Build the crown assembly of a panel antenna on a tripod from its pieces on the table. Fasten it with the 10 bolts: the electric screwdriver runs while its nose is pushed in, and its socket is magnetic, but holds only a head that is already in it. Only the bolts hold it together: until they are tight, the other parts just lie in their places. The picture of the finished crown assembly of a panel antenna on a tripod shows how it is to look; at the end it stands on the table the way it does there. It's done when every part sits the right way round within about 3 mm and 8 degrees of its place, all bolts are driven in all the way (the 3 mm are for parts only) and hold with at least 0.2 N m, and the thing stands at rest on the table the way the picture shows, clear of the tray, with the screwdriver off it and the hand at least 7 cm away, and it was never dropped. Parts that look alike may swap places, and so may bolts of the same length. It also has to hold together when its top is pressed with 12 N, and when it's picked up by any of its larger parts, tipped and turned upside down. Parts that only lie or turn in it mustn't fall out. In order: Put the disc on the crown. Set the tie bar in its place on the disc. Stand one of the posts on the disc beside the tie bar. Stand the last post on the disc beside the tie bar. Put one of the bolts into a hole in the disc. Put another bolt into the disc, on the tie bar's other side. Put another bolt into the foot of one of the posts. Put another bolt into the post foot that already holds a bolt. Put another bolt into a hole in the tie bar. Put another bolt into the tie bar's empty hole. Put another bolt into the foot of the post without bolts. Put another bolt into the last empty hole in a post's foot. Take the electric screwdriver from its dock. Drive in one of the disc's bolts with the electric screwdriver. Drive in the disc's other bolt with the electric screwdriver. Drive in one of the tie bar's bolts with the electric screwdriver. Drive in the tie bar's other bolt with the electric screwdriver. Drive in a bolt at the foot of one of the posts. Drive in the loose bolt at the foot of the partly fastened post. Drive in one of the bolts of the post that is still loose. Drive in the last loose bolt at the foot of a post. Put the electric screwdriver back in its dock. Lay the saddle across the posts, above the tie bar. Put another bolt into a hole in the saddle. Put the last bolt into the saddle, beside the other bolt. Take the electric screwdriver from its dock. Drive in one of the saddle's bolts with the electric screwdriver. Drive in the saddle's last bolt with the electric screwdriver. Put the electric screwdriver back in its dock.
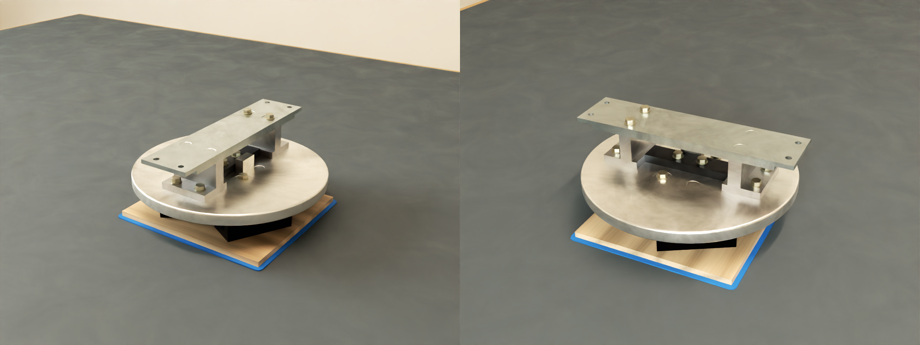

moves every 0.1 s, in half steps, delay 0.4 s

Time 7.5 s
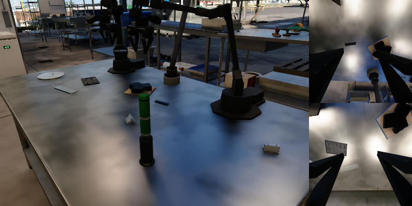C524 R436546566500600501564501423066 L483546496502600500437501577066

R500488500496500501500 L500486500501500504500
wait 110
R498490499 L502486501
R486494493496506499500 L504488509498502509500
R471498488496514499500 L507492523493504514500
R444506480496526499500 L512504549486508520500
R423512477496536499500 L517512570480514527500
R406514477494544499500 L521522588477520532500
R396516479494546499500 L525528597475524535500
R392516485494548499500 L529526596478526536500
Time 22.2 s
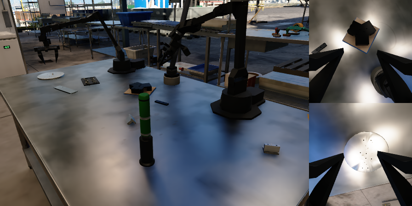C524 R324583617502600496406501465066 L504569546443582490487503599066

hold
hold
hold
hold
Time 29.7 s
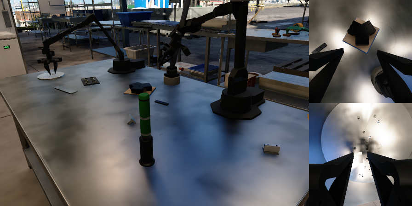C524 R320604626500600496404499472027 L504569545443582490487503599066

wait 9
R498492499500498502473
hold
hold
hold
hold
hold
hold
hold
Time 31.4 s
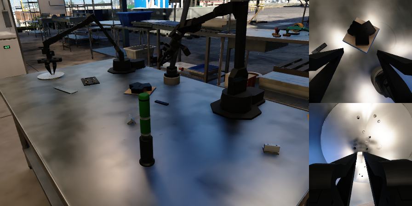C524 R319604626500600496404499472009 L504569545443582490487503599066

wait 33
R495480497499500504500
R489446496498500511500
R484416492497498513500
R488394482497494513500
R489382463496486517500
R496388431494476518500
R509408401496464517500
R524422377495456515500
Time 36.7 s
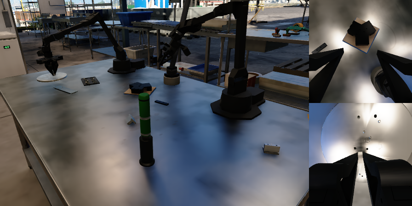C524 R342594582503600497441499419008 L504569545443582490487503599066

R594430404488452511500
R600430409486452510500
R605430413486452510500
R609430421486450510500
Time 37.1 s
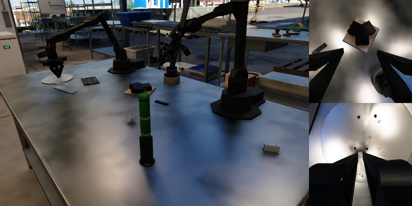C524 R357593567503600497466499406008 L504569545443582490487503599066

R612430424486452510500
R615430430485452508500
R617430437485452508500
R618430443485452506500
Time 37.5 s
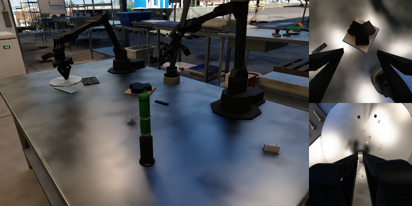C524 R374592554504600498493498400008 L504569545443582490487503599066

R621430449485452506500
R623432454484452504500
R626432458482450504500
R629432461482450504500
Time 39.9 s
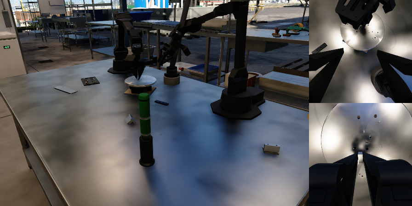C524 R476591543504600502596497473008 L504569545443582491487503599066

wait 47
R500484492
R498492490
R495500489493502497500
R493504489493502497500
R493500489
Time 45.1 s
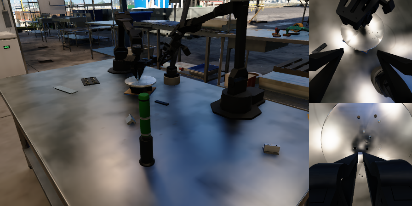C524 R475592544504600502596497473008 L504569545443582491487503599066

hold
hold
R500484492
hold
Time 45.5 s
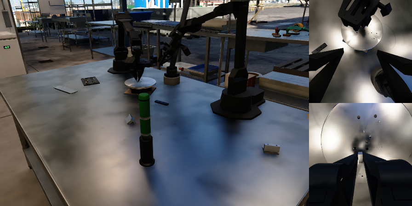C524 R475594543504600501596497473008 L504569545443582491487503599066

hold
hold
hold
hold
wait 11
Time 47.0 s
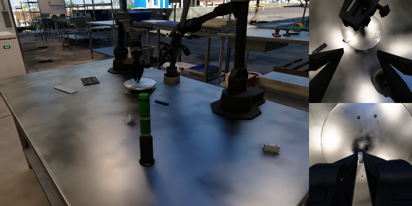C524 R474595543504600501596497473008 L504569545443582491487503599066

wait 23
R502482489
R504484489
R504486489
R504486489
R502488489
R504488489
R503484487
R505484485491502498500
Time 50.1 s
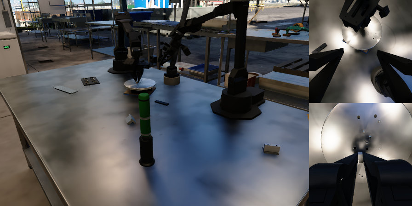C524 R474596543504600501596497473008 L504569545443582491487503599066

hold
R504484483
R506484482489502496500
R507484488493500497500
R507484496498500499500
R506482501
R507482503500498500500
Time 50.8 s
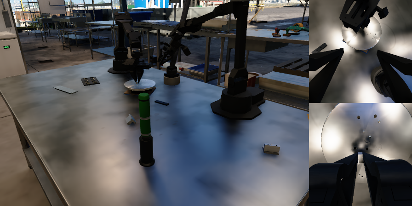C524 R474596543504600501596497473008 L504569545443582491487503599066

R507482503500498500500
hold
R508482498498498499500
R512482489493498497500
R513482487491498496500
R513482485
R513482485489500496500
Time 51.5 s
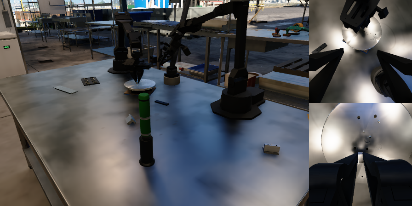C524 R475596543504600502596497473008 L504569545443582491487503599066

R514482482
R511484485491500496500
R506486490495500497500
R504488491
R504488491496500499500
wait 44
R504488491496500499514
R504488491496500499507
hold
hold
R508488490
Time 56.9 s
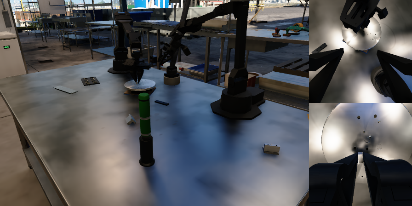C524 R474597543504600502596497473008 L504569545443582491487502599066

hold
hold
hold
hold
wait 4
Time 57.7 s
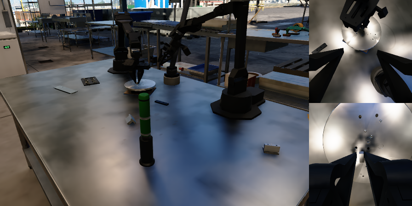C524 R474597543504600502596497473015 L504569545443582491487502599066

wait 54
R504484493 L496482501503500503500
R503462493493500497500 L493494489497502497500
R500436492491500496500 L490506476489506490500
R492414492491502496500 L483518455482512484500
R477396489489506496500 L477526440478516476500
R444406491489514496500 L479532429477520473500
R412424494491520498500 L480534425478522468500
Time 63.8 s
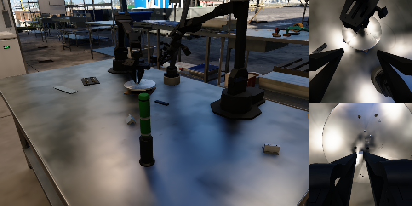C524 R474597543504600502596497473015 L504569545444582490489504599066

R385438499491528498500 L484534424482522467500
R370450506494532499500 L488534425486524466500
R368454515494532499500 L491532426488526466500
R369456521492532500500 L493530428492528465500
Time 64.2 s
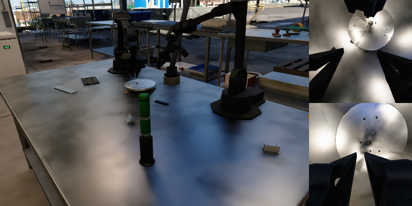C524 R470587543504600501595496470015 L501574536454587485502518598066

R372458530492532500500 L496528431496528466500
R371460537492534500500 L498528433498528467500
R373462545492534500500 L501526434503530469500
R376462550492534502500 L503526436505532468500
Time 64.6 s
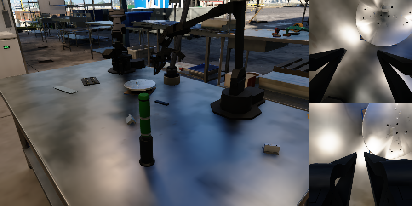C524 R449583544504600500589496454015 L498579524469593483522525594066

R387464553492532502500 L504524437510532471500
R400466555492530502500 L505522441512530472500
R422470545492524502500 L504516450513528478500
R444474534492518502500 L505512460514522482500
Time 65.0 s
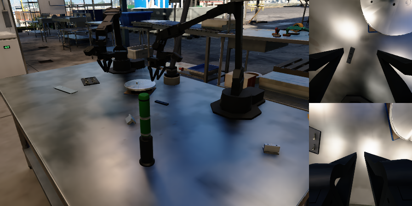C524 R428581550504600499578496438015 L498584513484598486544520588066

R470476520 L503506477510514489500
L504502489
hold
hold
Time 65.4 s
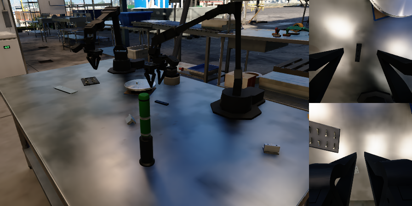C524 R413579559504600498567496426015 L498588503497600493562507578066

hold
hold
hold
hold
hold
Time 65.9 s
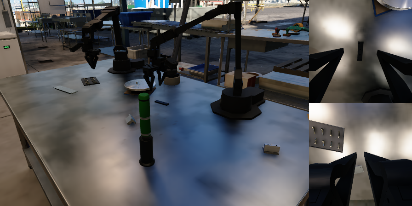C524 R410579561504600498565496424015 L499589501500600496565503576066

hold
hold
hold
hold
hold
hold
hold
hold
hold
hold
hold
hold
hold
hold
hold
L500496500
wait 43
L498496500502500500487
L501502498502500501500
L504510493503500503472
L513534485
L522554478502500501500
L525558476
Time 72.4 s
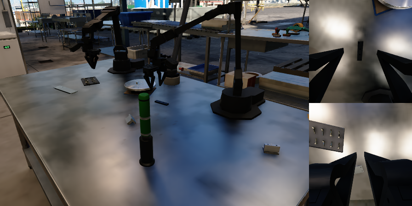C524 R410579561504600497565496424015 L499589501500600496565503576064

L524550478
L517534486
hold
hold
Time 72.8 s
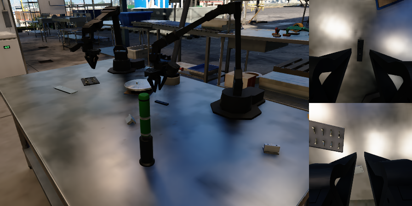C524 R410579561504600497565496424015 L501594499500600497566502575036

hold
hold
hold
hold
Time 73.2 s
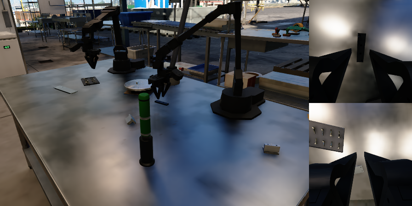C524 R410579561504600497565496424015 L505601496500600497566502575036

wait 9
L498504500
L498510500
L500518500500502502500
L500524500
L500528500
L500526500
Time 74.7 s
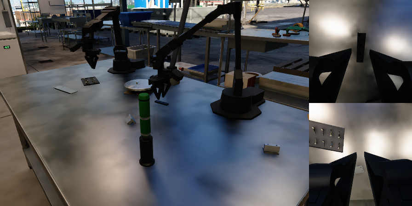C524 R410579561504600497565496424015 L505602496500600497566502575036

L500520500
hold
L498504500
hold
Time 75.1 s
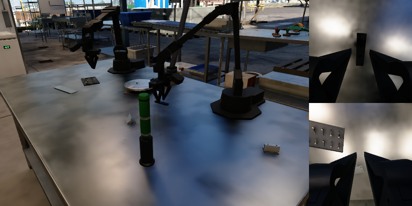C524 R410579561504600497565496424015 L505606496500600498566502575036

hold
hold
hold
hold
hold
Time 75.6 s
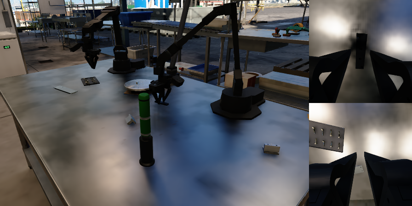C524 R410579561504600497565496424015 L505608496500600498566502575036

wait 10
L498498500500502500464
hold
hold
hold
hold
hold
hold
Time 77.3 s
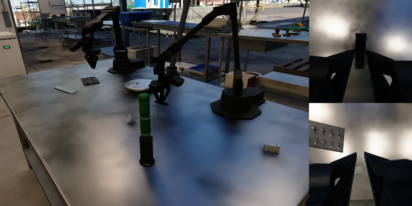C524 R410579561504600497565496424015 L505608497500600498567502574018

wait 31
R498482492495498505500 L496492501500500502500
R502484483496492511500 L492470502501500506500
R506488472496484519505 L488448503
R511488458494476528500 L488426503502500508500
R515490451493472532503 L486412503
R518486446492470535500 L486408503
R520484444492470537500 L490412502501498506500
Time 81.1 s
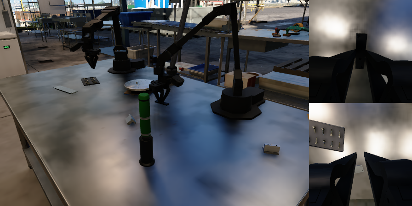C524 R410579561502600498565497424015 L505608497501600498567501574017

R523480441492468537500 L495420503506494501500
R525476439490468535503 L501438504510488491500
R530472437488466536500 L507466504516482480500
R534470436486468534503 L512490505518478473500
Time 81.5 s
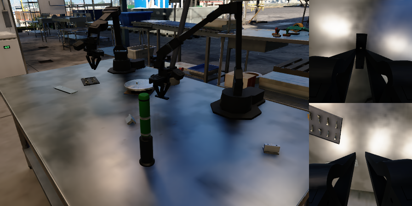C524 R412579555487599496575507434018 L505599496500600497567502575017

R540466435486466534500 L512508509521476468500
R544464434485466532500 L511512514523476466500
R548462435483466533500 L510506516525476467500
R555460436483466531504 L507502519527476467500
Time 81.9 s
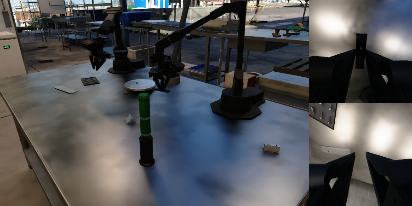C524 R417577547470595490583521448021 L507591497507600501563495578017

R561458436481466531500 L503498520528476469500
R569454436480464529500 L501494520530476470500
R574452439478464530500 L497490521530476472500
R581450442478464528504 L495484522532476472500
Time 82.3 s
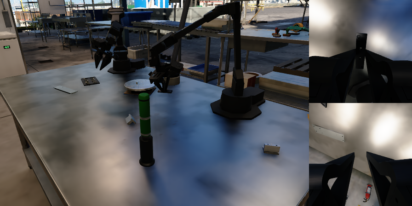C524 R424574538456587477586534463023 L510594498525596514549475584017

R586448445478464528500 L491480523533474474500
R592446445477464526503 L489474523533474474500
R597444450477464526500 L487468524533474476500
R602444455477464524500 L485462524533474476500
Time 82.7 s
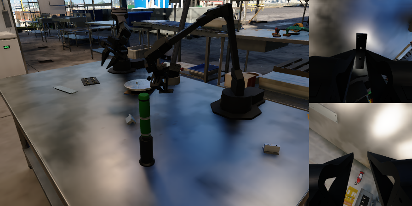C524 R434570530448577461586546476027 L512595501539586533531454584017

R610442460475464524500 L483454525534474478500
R614440463475462522500 L483448523536474479500
R620440469475462522500 L480442521537476481500
R624440477474462521504 L480434519537476481500
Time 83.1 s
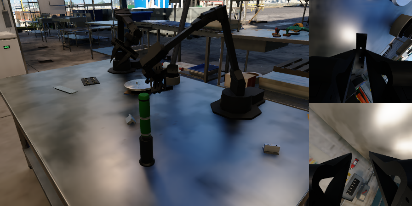C524 R448565522447564444581557488034 L512592504546571552510437577017

R625440483474462521500 L482420519537476483500
R631440489474462519500 L484408518539476484500
R632440495474462519497 L486402518539476484500
R634438501473462517500 L490394517539476484500
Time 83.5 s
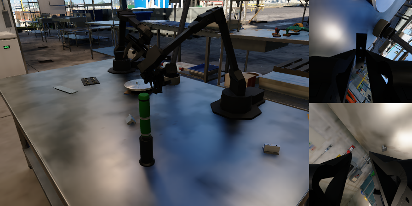C524 R465559517453550428574567498034 L511586508546554571490424564017

R627440507475464516500 L493386514539478484500
R611444511478470513500 L494380510542480486500
R587452510481476509500 L495378503542482488500
R562460508485484506500 L496380499542482488500
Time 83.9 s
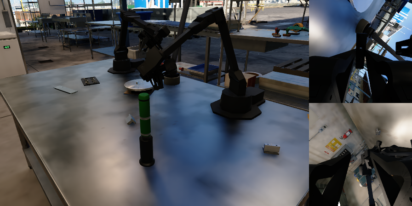C524 R485552515464536414566575504037 L508575510541532585473415545017

R534468504 L496392493542484488500
L493416489538486487500
L491460490528490487500
L490494492518494488500
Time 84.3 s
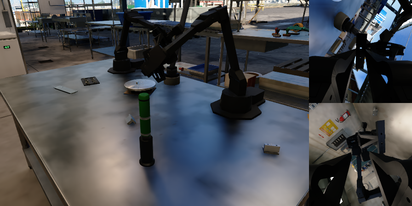C524 R504547517478525406558581507035 L507560512533509594458412523017

L491510496508498490500
hold
hold
hold
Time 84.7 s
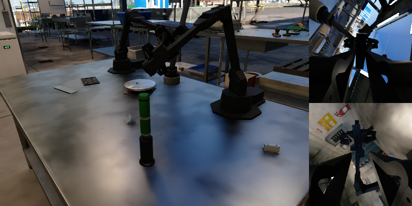C524 R508546518481522404556583507035 L505548511525487596449414502017

hold
hold
hold
hold
